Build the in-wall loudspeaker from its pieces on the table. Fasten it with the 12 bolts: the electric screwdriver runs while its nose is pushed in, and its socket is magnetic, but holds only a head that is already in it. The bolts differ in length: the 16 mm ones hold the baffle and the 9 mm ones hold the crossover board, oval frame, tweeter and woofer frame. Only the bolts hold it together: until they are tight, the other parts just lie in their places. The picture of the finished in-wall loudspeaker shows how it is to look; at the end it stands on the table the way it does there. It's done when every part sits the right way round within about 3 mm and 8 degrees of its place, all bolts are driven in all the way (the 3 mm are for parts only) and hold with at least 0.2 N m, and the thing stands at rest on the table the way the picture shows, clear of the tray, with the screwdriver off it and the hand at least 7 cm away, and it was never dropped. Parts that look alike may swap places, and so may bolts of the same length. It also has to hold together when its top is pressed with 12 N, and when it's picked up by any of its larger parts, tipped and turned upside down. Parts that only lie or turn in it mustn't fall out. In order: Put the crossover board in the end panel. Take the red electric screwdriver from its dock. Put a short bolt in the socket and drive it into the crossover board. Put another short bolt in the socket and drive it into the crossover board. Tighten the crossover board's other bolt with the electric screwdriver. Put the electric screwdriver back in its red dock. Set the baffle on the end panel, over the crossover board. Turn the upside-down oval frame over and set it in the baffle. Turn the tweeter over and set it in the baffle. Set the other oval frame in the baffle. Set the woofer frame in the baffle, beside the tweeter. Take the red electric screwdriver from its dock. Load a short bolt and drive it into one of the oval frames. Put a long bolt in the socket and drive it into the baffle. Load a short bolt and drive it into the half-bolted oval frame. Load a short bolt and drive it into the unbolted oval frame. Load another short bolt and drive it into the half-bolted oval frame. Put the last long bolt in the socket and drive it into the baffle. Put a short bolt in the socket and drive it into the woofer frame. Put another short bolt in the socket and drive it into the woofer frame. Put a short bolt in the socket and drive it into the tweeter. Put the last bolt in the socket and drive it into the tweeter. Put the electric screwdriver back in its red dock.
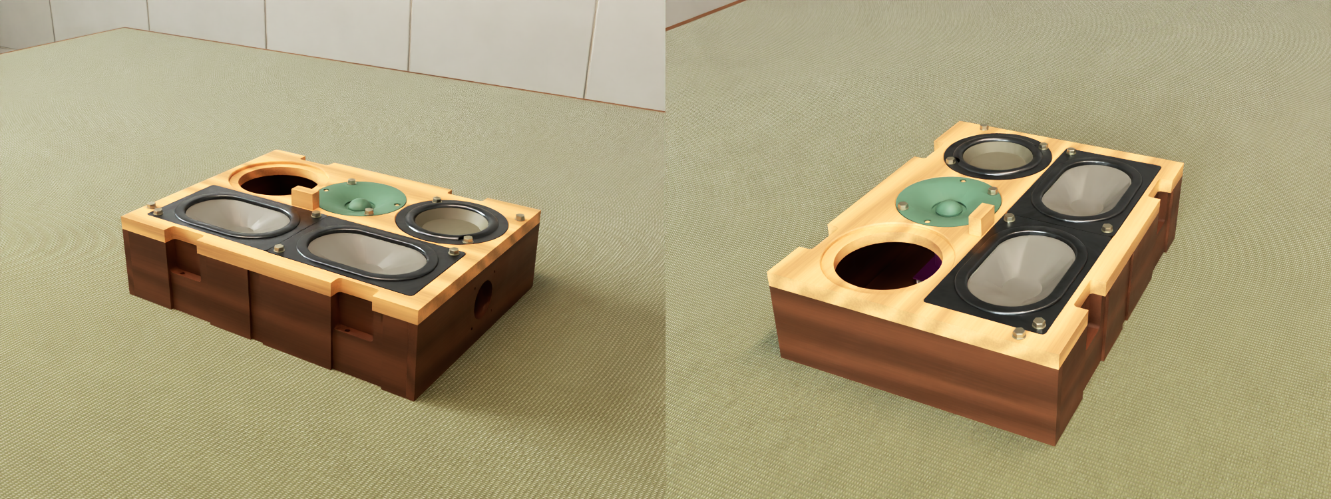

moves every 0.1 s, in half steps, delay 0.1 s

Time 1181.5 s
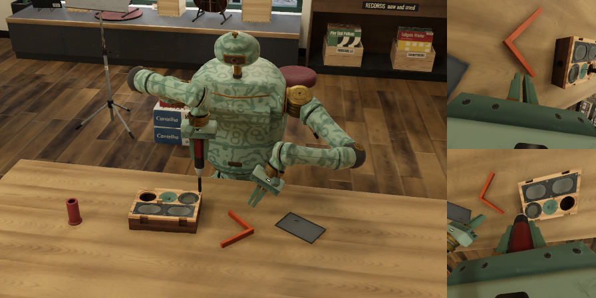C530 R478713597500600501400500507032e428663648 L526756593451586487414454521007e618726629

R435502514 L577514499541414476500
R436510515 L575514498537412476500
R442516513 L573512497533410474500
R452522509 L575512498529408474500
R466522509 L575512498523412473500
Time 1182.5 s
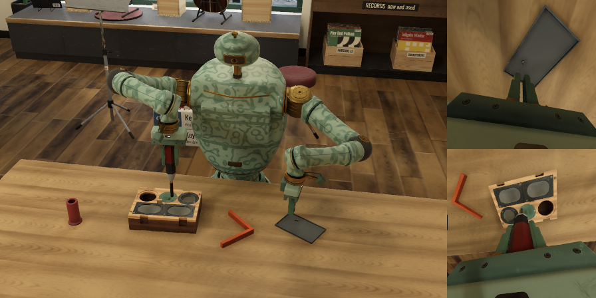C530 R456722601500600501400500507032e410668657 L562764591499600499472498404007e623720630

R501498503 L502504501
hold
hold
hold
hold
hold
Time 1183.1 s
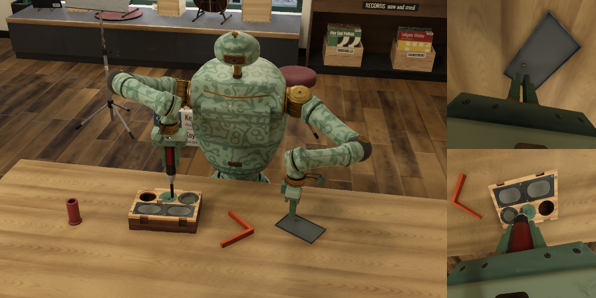C530 R456722601500600501400500507032e410669657 L563765591500600499473499404007e623721630

hold
hold
hold
hold
hold
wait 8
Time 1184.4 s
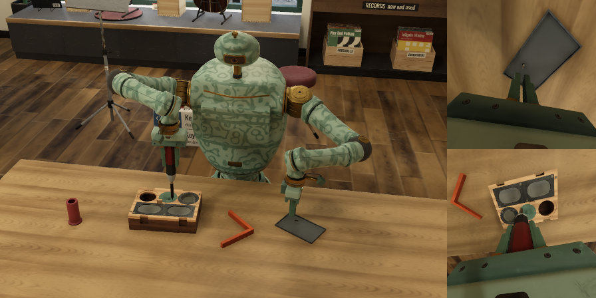C530 R456722601500600501400500507032e410668657 L563765591500600499473499404007e623721630

hold
hold
hold
hold
hold
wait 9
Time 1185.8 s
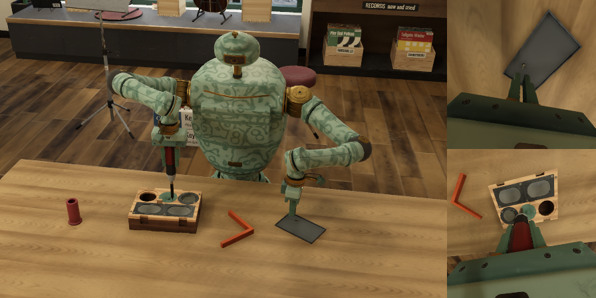C530 R456722601500600501400500507032e410668657 L563765591500600499473499404007e623721630

hold
hold
hold
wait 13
R502498501 L502506501
R502502501 L507524499
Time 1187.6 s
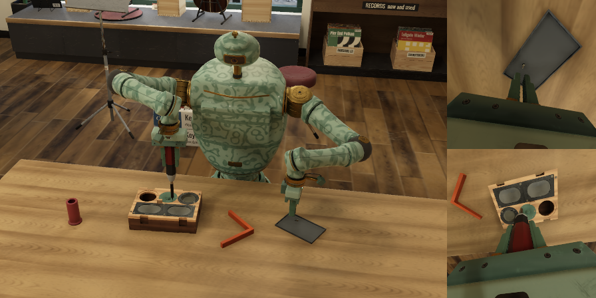C530 R456722601500600501400500507032e410669657 L563765591500600499473499404007e623721630

R502506501 L510532498
R502508501 L507526499
R501504503 L504514502
L499508502
R501502503 L497506501
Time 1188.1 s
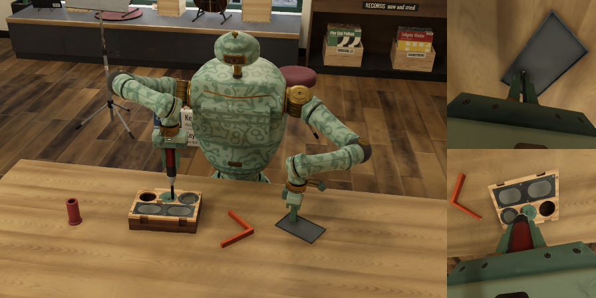C530 R456724601499600501400499507032e410669656 L564771591500600499473499404007e624724632

hold
hold
hold
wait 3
R497500505
R498500508
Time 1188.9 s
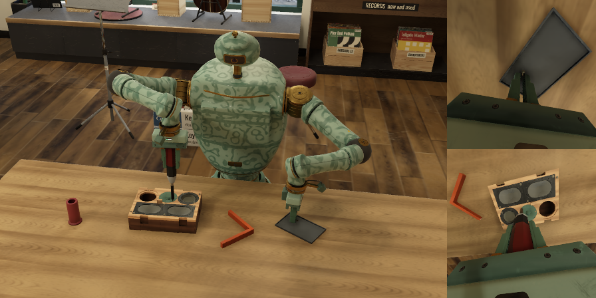C530 R456724601499600501400499507032e410669656 L564771591500600499473499404007e623724632

R498500499
R501496489
R505496498
R503496511
R497496505
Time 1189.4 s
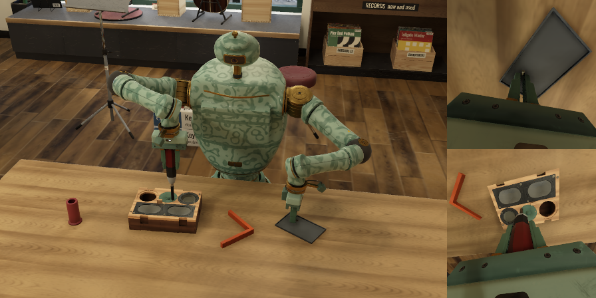C530 R456724601500600502400499507032e410669656 L564771591500600499473499404007e623724632

R493498496
R501498498
R508498506
R505496507
R497498501
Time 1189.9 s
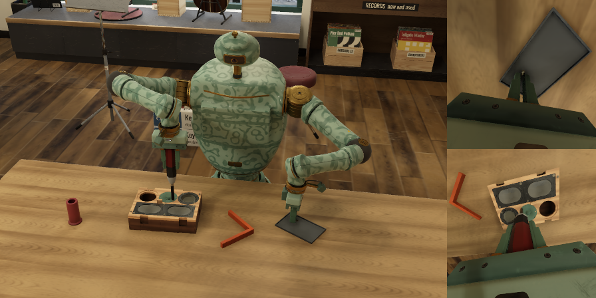C530 R457724602500600501400499507032e410670656 L564771591500600499473499404007e623724632

hold
hold
hold
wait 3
L499500502500500500497
R500500500
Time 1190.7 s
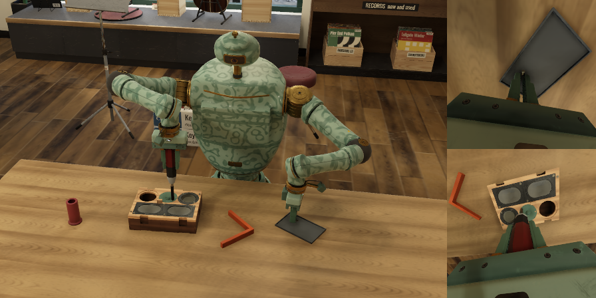C530 R456725602500600501400500507032e409670656 L564771591500600499473499404007e623724632

R500504500
R500510500
R500512500 L500500500500500500497
R500512500
R500512500
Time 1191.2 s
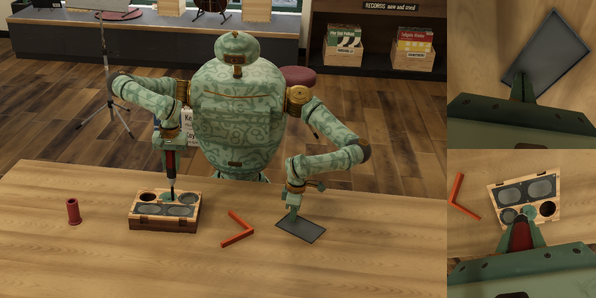C530 R456726601500600501400500507032e409671656 L564771591500600499473499404002e623724632

L500500500500500500504
hold
hold
hold
hold
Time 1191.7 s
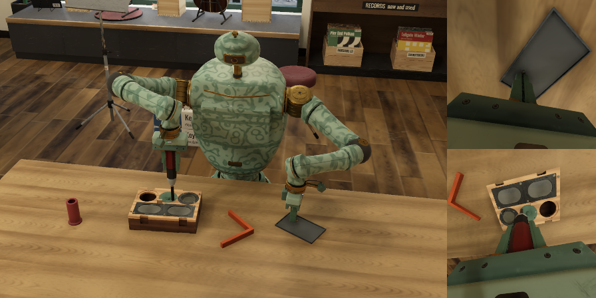C530 R456726601499600501400499507032e409671656 L564771591500600499473499404002e623724632

R500510500
hold
hold
R498510499
hold
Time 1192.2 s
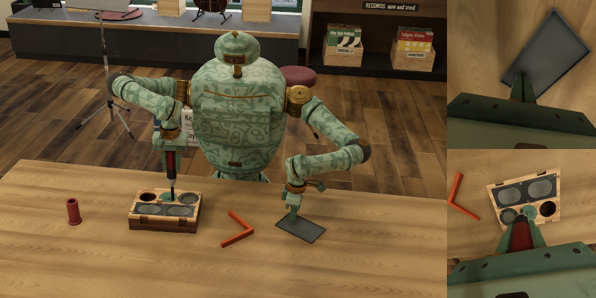C530 R456726601499600501400499507032e409671656 L564771591500600499473499404002e623724632

hold
R500510500
hold
R500512500
hold
